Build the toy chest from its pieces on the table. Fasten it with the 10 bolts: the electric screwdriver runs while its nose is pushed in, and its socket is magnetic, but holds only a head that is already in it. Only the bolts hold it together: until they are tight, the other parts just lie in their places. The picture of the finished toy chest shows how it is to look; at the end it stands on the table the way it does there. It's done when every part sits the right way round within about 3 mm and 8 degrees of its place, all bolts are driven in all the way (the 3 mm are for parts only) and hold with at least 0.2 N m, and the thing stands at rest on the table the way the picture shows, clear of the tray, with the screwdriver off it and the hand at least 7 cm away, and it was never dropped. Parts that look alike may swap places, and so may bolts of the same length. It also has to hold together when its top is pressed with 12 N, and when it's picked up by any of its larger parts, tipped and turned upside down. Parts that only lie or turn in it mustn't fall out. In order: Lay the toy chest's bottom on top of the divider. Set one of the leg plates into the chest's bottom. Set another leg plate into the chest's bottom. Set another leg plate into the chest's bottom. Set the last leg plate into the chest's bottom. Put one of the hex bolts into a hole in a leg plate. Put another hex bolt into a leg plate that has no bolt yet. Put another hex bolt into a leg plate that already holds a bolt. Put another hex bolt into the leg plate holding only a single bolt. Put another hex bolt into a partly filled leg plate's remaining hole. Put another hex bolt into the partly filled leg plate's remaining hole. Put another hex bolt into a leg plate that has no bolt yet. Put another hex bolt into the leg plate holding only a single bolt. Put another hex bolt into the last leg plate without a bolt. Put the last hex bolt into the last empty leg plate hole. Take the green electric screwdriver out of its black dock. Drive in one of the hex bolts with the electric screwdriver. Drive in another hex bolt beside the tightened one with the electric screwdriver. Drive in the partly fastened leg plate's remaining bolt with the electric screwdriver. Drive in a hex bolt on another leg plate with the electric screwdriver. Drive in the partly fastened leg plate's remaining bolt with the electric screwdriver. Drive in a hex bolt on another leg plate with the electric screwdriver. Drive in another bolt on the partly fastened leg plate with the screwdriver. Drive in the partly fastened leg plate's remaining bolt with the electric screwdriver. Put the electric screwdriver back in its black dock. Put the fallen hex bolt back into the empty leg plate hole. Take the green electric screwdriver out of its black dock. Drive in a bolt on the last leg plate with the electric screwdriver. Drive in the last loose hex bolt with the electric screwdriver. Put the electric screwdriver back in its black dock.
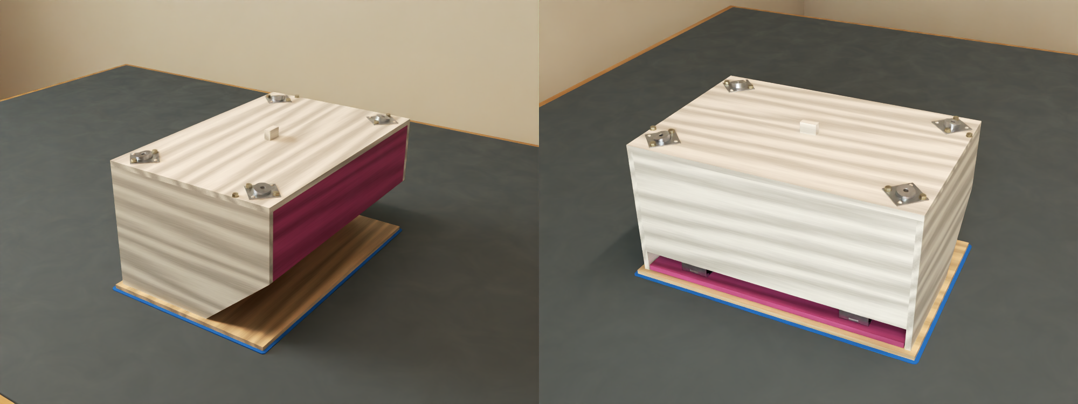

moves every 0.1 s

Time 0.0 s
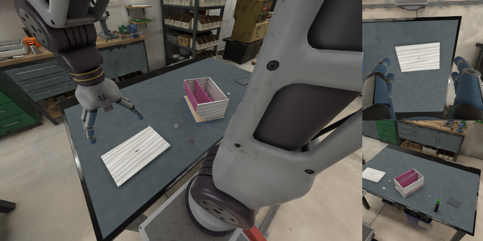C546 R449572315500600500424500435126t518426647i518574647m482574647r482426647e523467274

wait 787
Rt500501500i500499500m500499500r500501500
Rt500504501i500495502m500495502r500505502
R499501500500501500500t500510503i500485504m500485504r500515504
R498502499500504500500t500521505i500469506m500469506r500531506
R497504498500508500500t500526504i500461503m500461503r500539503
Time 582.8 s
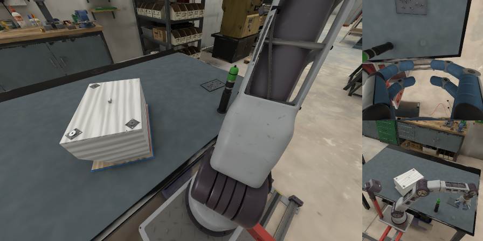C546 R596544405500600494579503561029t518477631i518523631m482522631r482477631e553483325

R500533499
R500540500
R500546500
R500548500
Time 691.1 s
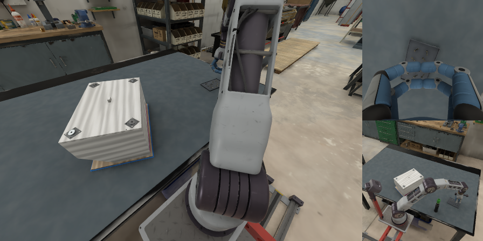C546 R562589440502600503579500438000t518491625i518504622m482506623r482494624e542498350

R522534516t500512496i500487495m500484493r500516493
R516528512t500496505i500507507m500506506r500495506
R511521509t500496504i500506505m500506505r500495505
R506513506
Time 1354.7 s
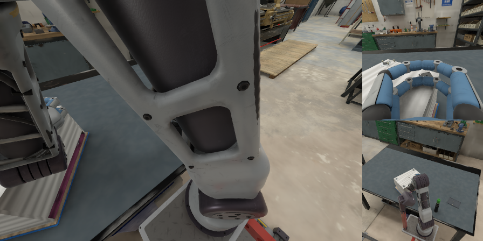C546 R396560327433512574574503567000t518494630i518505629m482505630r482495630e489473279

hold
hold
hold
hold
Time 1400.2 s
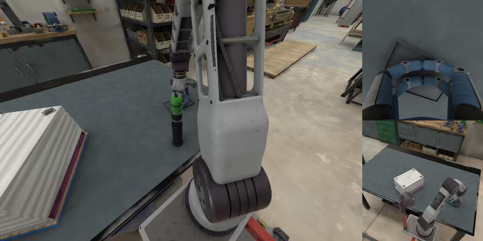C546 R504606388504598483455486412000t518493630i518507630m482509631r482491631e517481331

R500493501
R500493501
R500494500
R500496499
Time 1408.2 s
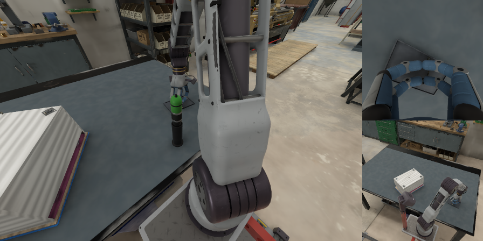C546 R502601387504598481453485413000t518493630i518507630m482509631r482491631e517479328

R480479489491508497500
R470473484487511495500
R463472479484514494500
R457473476483515494500
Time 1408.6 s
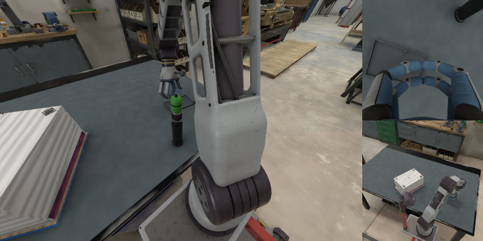C546 R490590380506593463438474426000t518493630i518506630m482509631r482491631e513480328

R456474474482515494500
R455475474482515494500
R454477475482515494500
R453478476483515494500
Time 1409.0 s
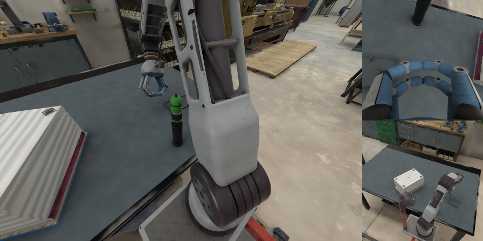C546 R472580369504581442423465447000t518493630i518506630m482509631r482491631e505483330

R452480476483515494500
R451480475483516494500
R451481474482516494500
R452482475483515495500
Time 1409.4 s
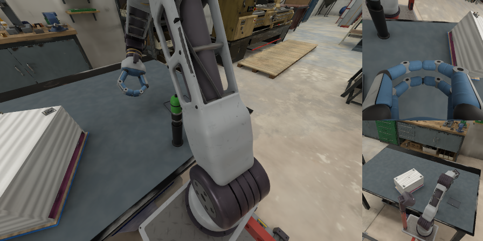C546 R452571358497566425411464473000t518493630i518506630m482509631r482491631e498487333

R452484476483515495500
R452484476483515495500
R451483476482515494500
R451483476483516494500
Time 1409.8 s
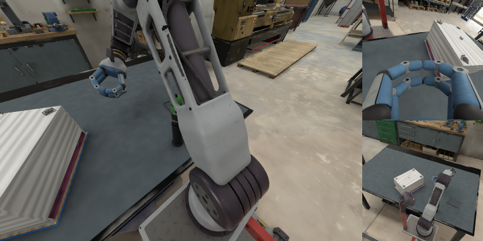C546 R433564348486548413405469499000t518493630i518506630m482509631r482491631e491490334

R451484477483516494500
R450485477483516495500
R449487478482516495500
R451487477482517494500
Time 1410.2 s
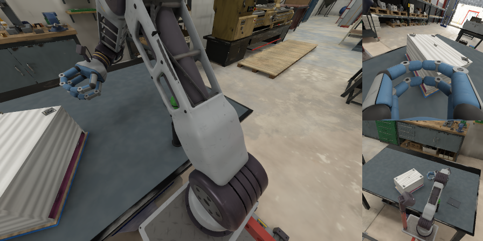C546 R412557339470529409405479525000t518493630i518506630m482509631r482491631e485492332

R453489478482517494500
R457490480483516494500
R463493484485514495500
R472495488489511496500
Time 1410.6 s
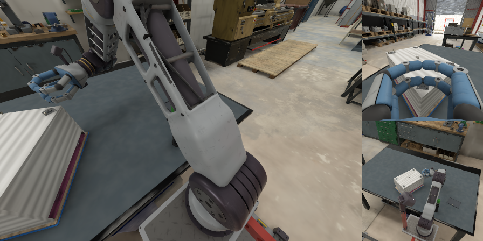C546 R396552331454513412411495545000t518493630i518506630m482509631r482491631e480493329

R482498493492508497500
R490499496
R496500498498503500500
hold
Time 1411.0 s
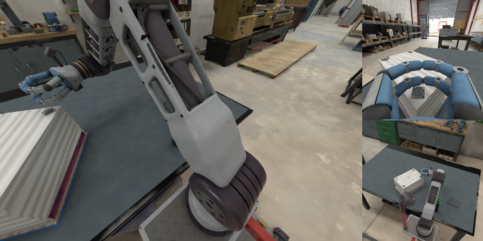C546 R392552329449509414414499551000t518493630i518506630m482509631r482491631e479493328

hold
hold
R500500500
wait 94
R500501500
R501502501
R502505503
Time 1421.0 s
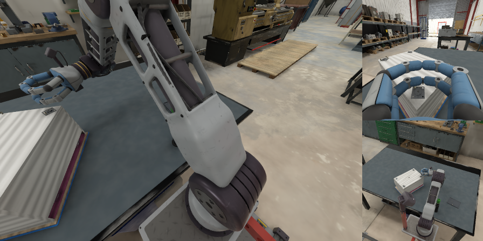C546 R392552329449509414414499551000t518493630i518506630m482509631r482491631e479493328

R503506505501500499500
R503508505
R503508504
R502509503
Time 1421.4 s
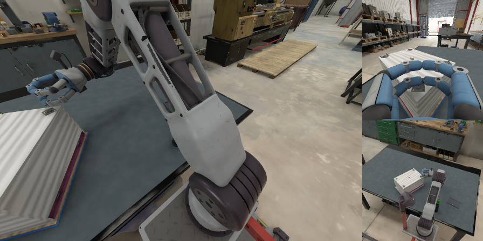C546 R393555331449510414414499551000t518493630i518506630m482509631r482491631e479494330

R501506502501500500500
R500504501
R500502501
hold
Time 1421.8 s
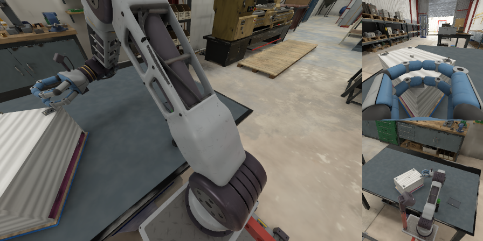C546 R394557332449511415414499551000t518493630i518506630m482509631r482491631e478495331

hold
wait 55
R500501500
R501502500
R501503500
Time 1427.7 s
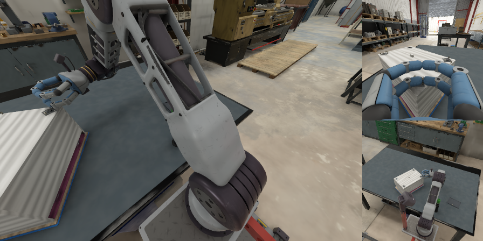C546 R394558332449511415414499551000t518493630i518506630m482509631r482491631e478495331

hold
hold
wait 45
R500501500
R500504500
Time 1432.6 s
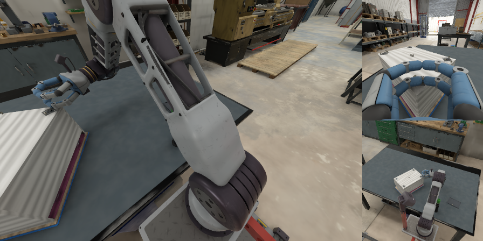C546 R394558332449511415414499551000t518493630i518506630m482509631r482491631e478495331

R500505500
hold
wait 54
Ri500499499
Rt500499500i500501499m500499498r500502498
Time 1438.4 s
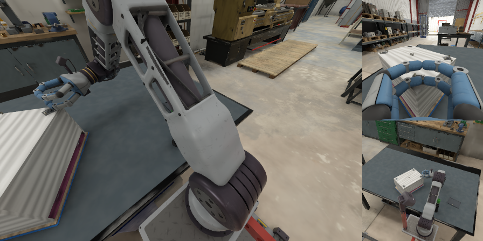C546 R394559332449511415414499551000t518493630i518506630m482509631r482491631e478496331

Rt500496500i500504500m500502499r500498499
Rt500495501i500506501m500503500r500496500
Rm500504501
Rm500502501
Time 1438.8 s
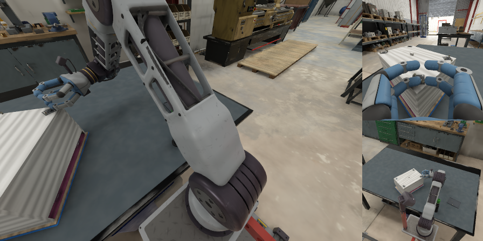C546 R394559332449511415414499551008t518488630i518512630m482512630r482488631e478496331

hold
hold
hold
hold
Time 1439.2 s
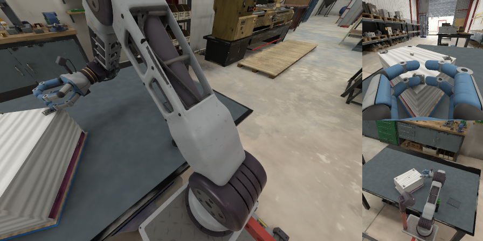C546 R394559332449511415414499551009t518488631i518512630m482512631r482488631e478496331

hold
hold
hold
hold
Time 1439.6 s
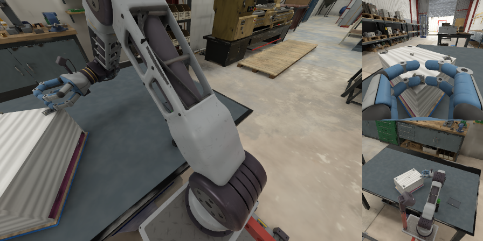C546 R394559332449511415414499551009t518488631i518512630m482512631r482488631e478496331

hold
hold
hold
hold
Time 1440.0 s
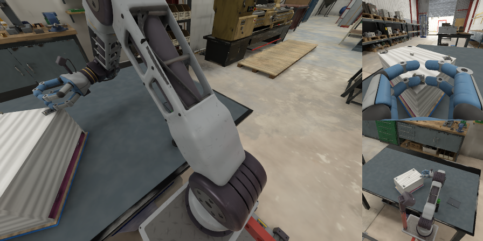C546 R394559332449511415414499551009t518488631i518512630m482512631r482488631e478496331

hold
hold
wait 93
R500499500
R500498500
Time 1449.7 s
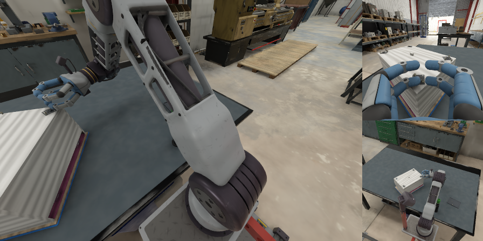C546 R394559332449511415414499551009t518488631i518512630m482512631r482488631e478496331

R500494500
R501491500
R505489502501503497500
R510489506502506493500
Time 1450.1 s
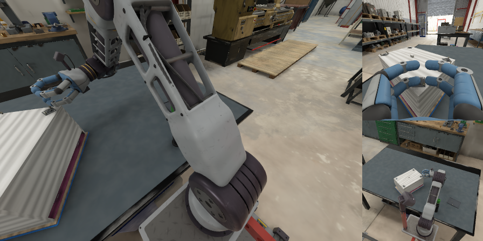C546 R395556332447513416415501553009t518488631i518512630m482512631r482488631e480494330

R520490511503511488500
R529496516504516483500
R536501519505519480500
R540508521505520478500t500501500i500499500m500499500r500501500
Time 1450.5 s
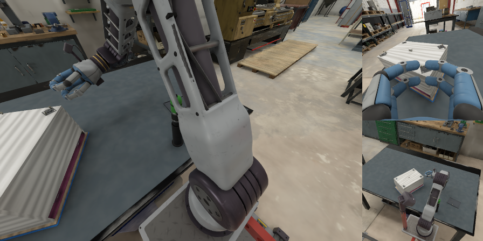C546 R406555340435531430431516571009t518488631i518512630m482512631r482488631e492483323

R542513522505520478500
R544516523506519479500
R544519524506518479500
R543521525505518479500
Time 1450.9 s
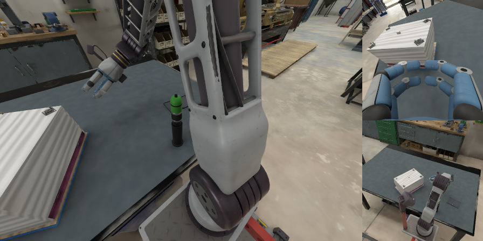C546 R424563350432554451459526587007t518489631i518512630m482511631r482488631e506475315

R541522525505518480500
R541521525505517480500
R541520524505517480500
R540521525505517480500
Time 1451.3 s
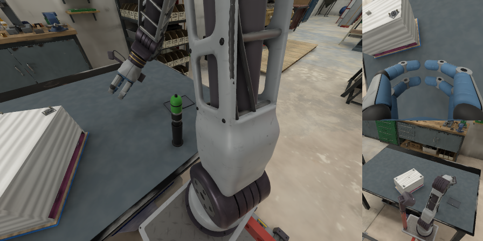C546 R441572360439574471489528595007t518489631i518512630m482511631r482489631e513472310

R539522525505517481500
R540523525505517480500
R541523524505517480500
R541523524505517480500
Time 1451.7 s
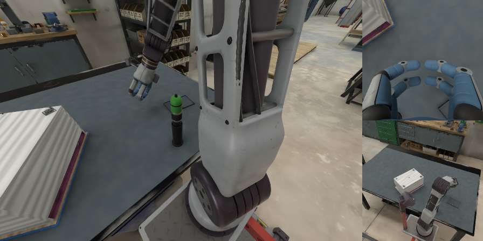C546 R458582371456589489518521596007t518489631i518512630m482511631r482489631e516471308

R541524525505517481500
R541525526505518480500
R541525525505518480500
R541525525505518479500
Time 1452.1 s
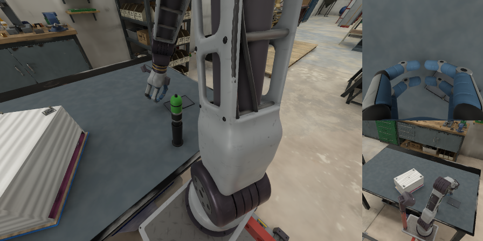C546 R475592381480598503545507589007t518489631i518512630m482511631r482489631e516472310

R539525524505517480500
R535524522505516482500
R528521516504513485500
R521517512502509488500
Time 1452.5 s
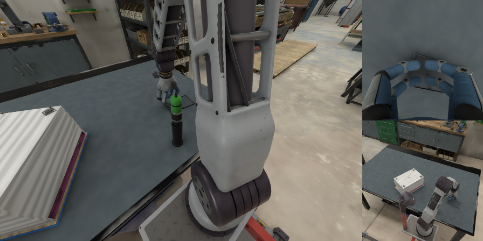C546 R489601390503599510562490578007t518489631i518512630m482511631r482489631e513475317

R513512507501506492500
R507508504
hold
R500502500
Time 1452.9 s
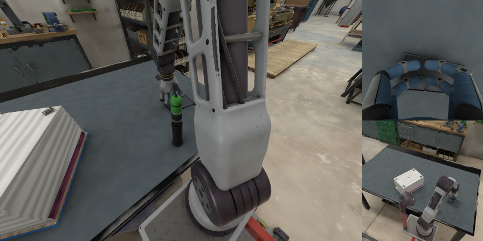C546 R492603391509599510564486575007t518489631i518512630m482511631r482489631e512476321

hold
hold
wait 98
R501502500
R501504499
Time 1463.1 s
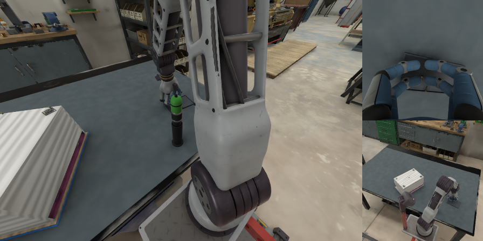C546 R492604391509599510564486575007t518489631i518512630m482511631r482489631e512476321

R501506499500501500500
R500506499
R500506500
R500505500
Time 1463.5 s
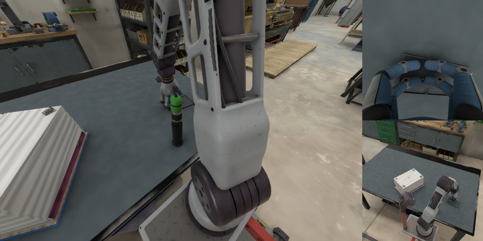C546 R492606391509599510565486575007t518489630i518512630m482511631r482489631e511477322

R501504500
R501503500
hold
hold
Rt500499501
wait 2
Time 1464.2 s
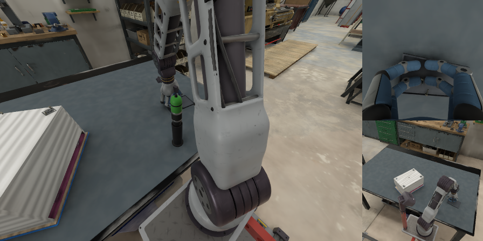C546 R492607391508599510565487575006t518489631i518512630m482511631r482489631e511477323

hold
Rt500498502
hold
hold
hold
hold
hold
Rt500498501
hold
hold
hold
hold
Rt500497501
Rt500497502
hold
hold
hold
hold
hold
hold
hold
hold
hold
hold
hold
hold
Rt500497501
hold
hold
hold
hold
Rt500497502
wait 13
Rt500497503
hold
hold
hold
hold
Rt500497501
hold
hold
hold
R500500500500500500500
hold
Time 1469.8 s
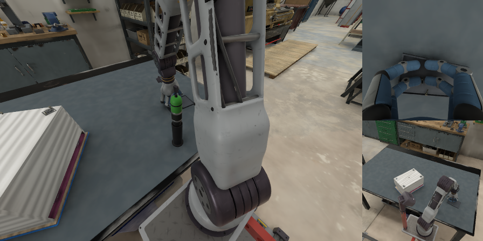C546 R492606391508599510565487575008t518488631i518512630m482511631r482489631e512477323

hold
Rt500499500
hold
hold
Rt500499500
Rt500500501
hold
hold
Rt499500500
Rt500500499
hold
hold
hold
hold
hold
hold
hold
Rt500500501
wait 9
Rt500500499
hold
hold
hold
hold
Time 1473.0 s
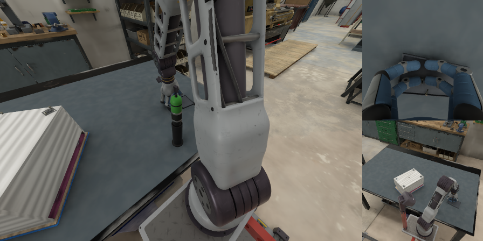C546 R492606391508599510565487575007t518489631i518512630m482511631r482489631e512477323

hold
Rt500500501
hold
hold
hold
hold
hold
hold
R500500499
hold
hold
hold
hold
Rt500499500
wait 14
Rt501499500
hold
hold
hold
hold
Rt499500500
hold
hold
hold
Rt500500501
hold
hold
hold
hold
hold
Rt500501500
hold
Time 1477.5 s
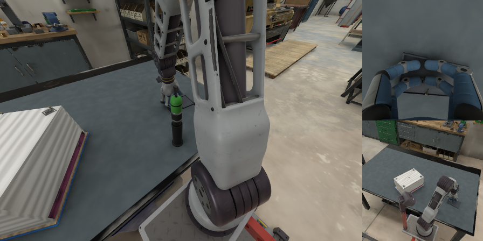C546 R492606391508599510565487575006t518489631i518512630m482511631r482489631e512477322

hold
hold
hold
Rt500499500
hold
hold
hold
Rt500499500
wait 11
Rt500501500i500499500m500499500r500501500
Rt500504500i500496500m500495500r500505500
Rt500505500i500495500
Rt500504500i500495500m500495500r500505500
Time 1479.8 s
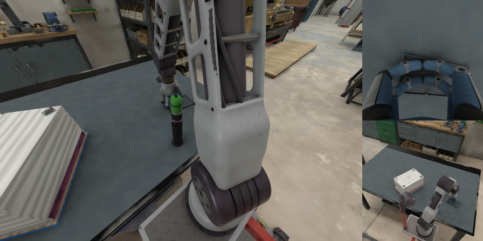C546 R492606391508599510565487575000t518493631i518508630m482509631r482491631e512477322

Rt500504500i500495500m500500499r500500499
Rt500499499i500499499m500497498r500503498
Rt500499499
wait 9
R500499500
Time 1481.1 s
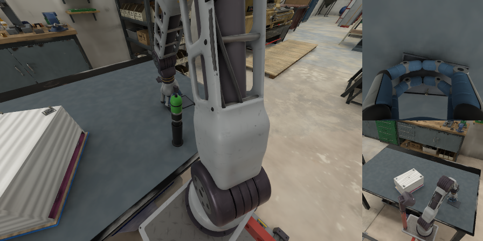C546 R492606391508599510565487575000t518492630i518507630m482509631r482491631e512477322

R500498500
R500495500
R500494500
R500493500
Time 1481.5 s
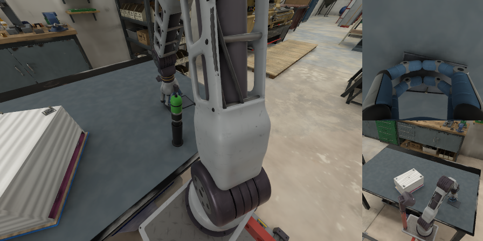C546 R492605391508599510565487575000t518492630i518507630m482509631r482491631e512477321

R500494500
R500495500
hold
R500499500
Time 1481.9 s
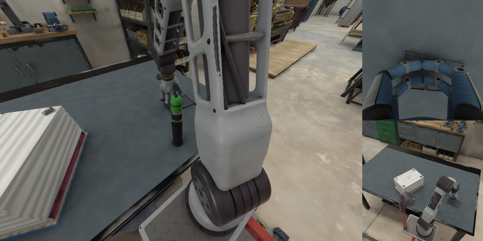C546 R492603391508599510565487575000t518492630i518507630m482509631r482491631e512476320

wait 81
R500499500t500501499i500498499m500496498r500504498
R499497499m500495498r500505498
R495493495499497502500
R490487489498494504500
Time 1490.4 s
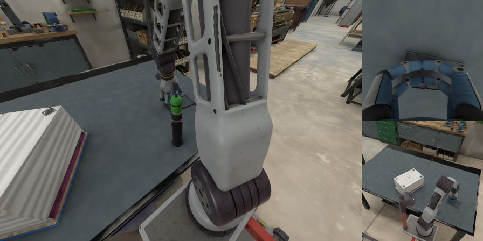C546 R492602390507599510564488576000t518493630i518506630m482509631r482491631e513475319

R483481482496490507500r500505497
R476477474494486510500
R471474468493483512500
R467473464493482512500
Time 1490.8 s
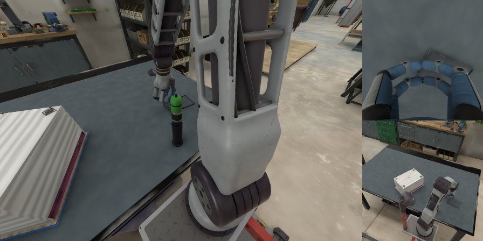C546 R483593380494600503551500586000t518493630i518506630m482509631r482491631e515472310

R465474463492482512500
R464476461492483512500
R465477461492483513500
R465479462492483513500
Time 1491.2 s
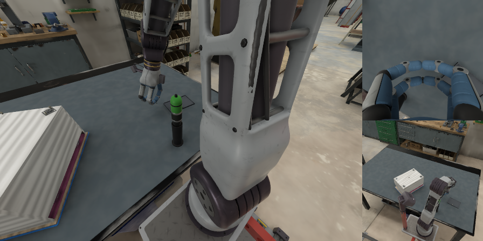C546 R468583364479597491527515595000t518493630i518506630m482509631r482491631e517469301

R465480463492483512500
R465480463493483512500
R465479462493484512500
R465480462493484512500
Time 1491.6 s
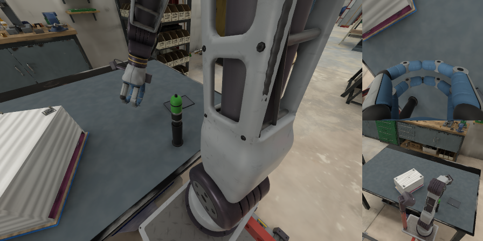C546 R454574349468591476502526596000t518493630i518506630m482509631r482491631e517468296

R465481460492484511500
R466482459492484511500
R466483460493484512500
R466484462493484512500
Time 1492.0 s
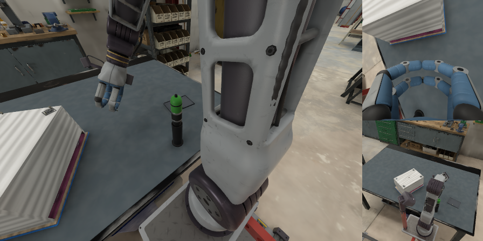C546 R440567332462583460476533591000t518493630i518506630m482509631r482491631e516468294

R466485463493483512500
R466486462492483511500
R466485461492484511500
R465486461493484511500
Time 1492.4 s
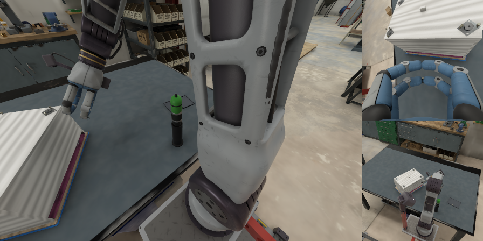C546 R427560316461573443451536579000t518493630i518506630m482509631r482491631e511469295

R465486461493484512500
R465487461493484512500
R466487462492484512500
R467488463492484511500
